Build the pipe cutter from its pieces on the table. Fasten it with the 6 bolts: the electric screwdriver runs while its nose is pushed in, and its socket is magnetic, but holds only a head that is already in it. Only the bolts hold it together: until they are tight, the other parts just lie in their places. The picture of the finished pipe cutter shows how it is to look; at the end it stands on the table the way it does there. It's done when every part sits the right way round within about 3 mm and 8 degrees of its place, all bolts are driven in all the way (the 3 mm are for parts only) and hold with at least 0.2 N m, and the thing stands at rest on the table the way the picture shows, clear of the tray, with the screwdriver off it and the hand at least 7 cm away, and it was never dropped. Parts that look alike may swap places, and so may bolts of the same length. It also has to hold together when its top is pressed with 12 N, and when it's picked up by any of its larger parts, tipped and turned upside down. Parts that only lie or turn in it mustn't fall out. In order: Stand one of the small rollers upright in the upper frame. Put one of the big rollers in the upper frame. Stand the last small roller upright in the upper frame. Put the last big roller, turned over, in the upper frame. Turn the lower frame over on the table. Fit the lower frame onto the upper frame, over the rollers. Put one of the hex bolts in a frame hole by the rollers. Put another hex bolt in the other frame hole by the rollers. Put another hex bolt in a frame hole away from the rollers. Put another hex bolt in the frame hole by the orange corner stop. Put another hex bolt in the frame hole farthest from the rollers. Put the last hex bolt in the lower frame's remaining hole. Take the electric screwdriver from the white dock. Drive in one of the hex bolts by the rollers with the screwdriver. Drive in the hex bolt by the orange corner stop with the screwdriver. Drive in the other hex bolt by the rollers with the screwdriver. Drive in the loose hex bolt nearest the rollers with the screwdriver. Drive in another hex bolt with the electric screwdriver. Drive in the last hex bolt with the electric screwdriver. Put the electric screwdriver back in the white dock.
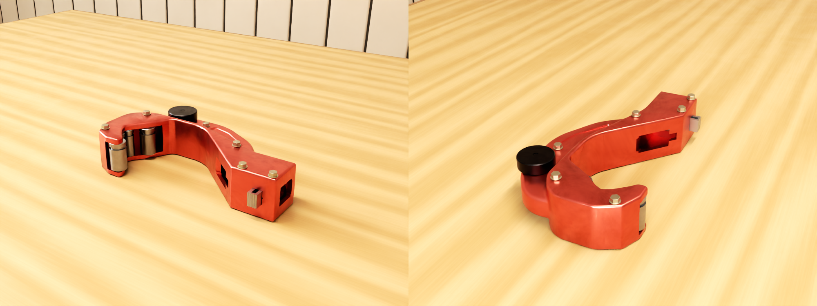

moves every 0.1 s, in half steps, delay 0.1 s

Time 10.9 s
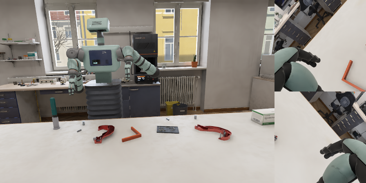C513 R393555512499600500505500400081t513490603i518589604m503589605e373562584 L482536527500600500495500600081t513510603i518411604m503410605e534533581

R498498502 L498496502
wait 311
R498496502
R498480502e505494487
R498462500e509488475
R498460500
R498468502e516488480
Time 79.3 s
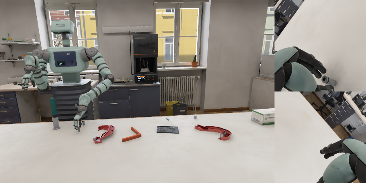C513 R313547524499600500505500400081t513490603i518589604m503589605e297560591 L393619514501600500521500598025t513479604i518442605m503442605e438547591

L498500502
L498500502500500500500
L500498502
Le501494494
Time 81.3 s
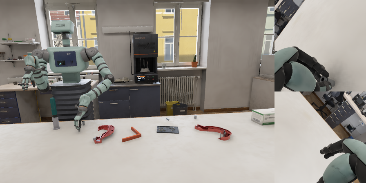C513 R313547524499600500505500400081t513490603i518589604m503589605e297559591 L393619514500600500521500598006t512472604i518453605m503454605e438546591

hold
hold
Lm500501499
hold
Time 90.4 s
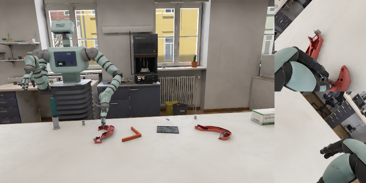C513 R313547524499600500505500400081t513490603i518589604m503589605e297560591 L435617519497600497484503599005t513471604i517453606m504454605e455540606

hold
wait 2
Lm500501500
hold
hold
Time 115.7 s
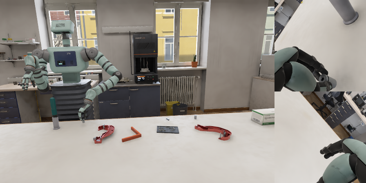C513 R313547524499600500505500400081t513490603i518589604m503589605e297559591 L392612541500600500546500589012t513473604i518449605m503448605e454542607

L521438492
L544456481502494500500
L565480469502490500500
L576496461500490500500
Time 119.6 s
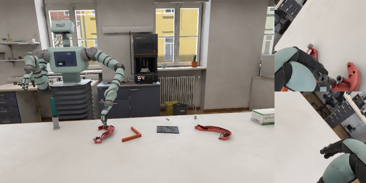C513 R313547524499600500505500400081t513490603i518589604m503589605e297560591 L439613517501600501526499597011t513472604i518449605m503448605e461524595

L498518502
L498512500
L500504500
hold
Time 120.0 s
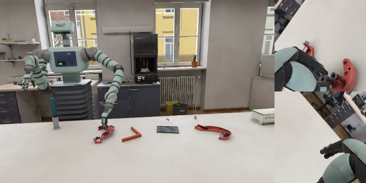C513 R313547524499600500505500400081t513490603i518589604m503589605e297560591 L439617517501600501526499597011t513472604i518449606m503448605e459527594

hold
L496496502
hold
hold
hold
hold
hold
hold
hold
Lt501493498
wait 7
L498496502
L498496504
hold
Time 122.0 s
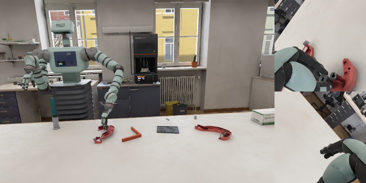C513 R313547524499600500505500400081t513490603i518589604m503589605e297560591 L439617517501600500526499597011t513473604i518449606m503448605e459527594

L498498502
Lt500493498
L498498502
L498498502
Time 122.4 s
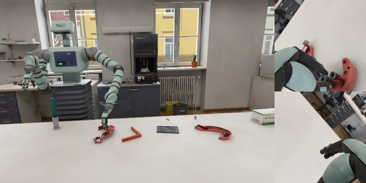C513 R313547524499600500505500400081t513490603i518589604m503589605e297560591 L439617517501600500526499597011t513473604i518449606m503448605e459527594

hold
hold
Lt501492498
hold
hold
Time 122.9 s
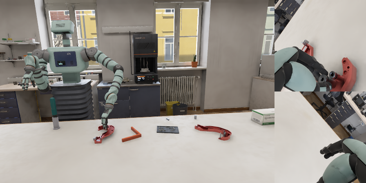C513 R313547524499600500505500400081t513490603i518589604m503589605e297560591 L439618517501600500526499597011t512473604i518449605m503448605e458527594

Lt502492498
hold
hold
hold
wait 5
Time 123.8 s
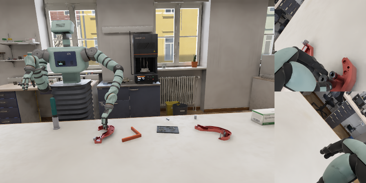C513 R313547524499600500505500400081t513490603i518589604m503589605e297560591 L439618517501600500526499597011t512473604i518449606m503448605e458527594

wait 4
L498494502
L498492500
L496494498
hold
L496498502
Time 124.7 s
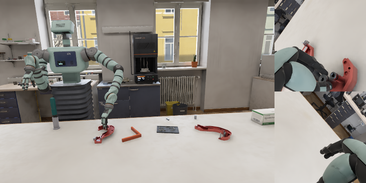C513 R313547524499600500505500400081t513490603i518589604m503589605e297560591 L439617516501600501526499597011t513473604i518449606m503448605e458527594

L498498502
hold
hold
hold
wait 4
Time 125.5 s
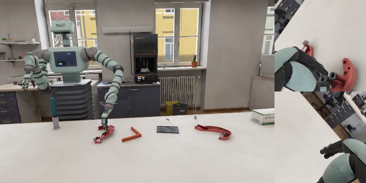C513 R313547524499600500505500400081t513490603i518589604m503589605e297560591 L439618516501600500526499597011t513473604i518449606m503448605e458527594

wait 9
Lt501495499i500504499m500501500
Lt500499500i500501500m500501500
Lt500501500i500499500m500499500
Lt500501500i500498500m500498500
Lt500502500i500498500m500497500
Lt500503500i500497500m500497500
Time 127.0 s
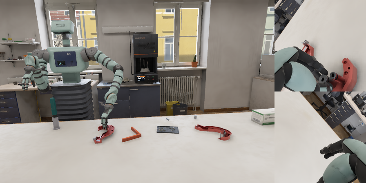C513 R313547524499600500505500400081t513490603i518589604m503589605e297560591 L439617516501600500526499597015t512474604i518448606m503447605e458527594

Lt500504500i500496500m500497500
hold
Li500497500
Lm500499500
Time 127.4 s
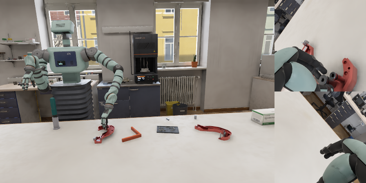C513 R313547524499600500505500400081t513490603i518589604m503589605e297560591 L439617516501600500526499597022t512478604i518443606m503444605e458527594

hold
L496496502
L496494502m500499500
hold
L498490502
L498482502
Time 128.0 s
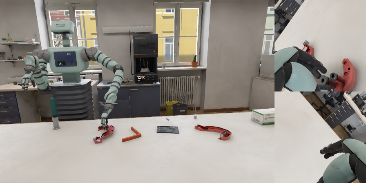C513 R313547524499600500505500400081t513490603i518589604m503589605e297560591 L439617516501600500526499597024t512478604i518443606m503443605e458527594

L508474501t501504500i500497499m500497500
L530472501
L542474501i500497500
L538480500t500501500e509476493
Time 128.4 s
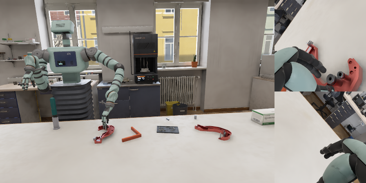C513 R313547524499600500505500400081t513490603i518589604m503589605e297560591 L442613516501600500526499597028t513481605i518441605m503440605e461524594

L526486499
L512492501
hold
hold
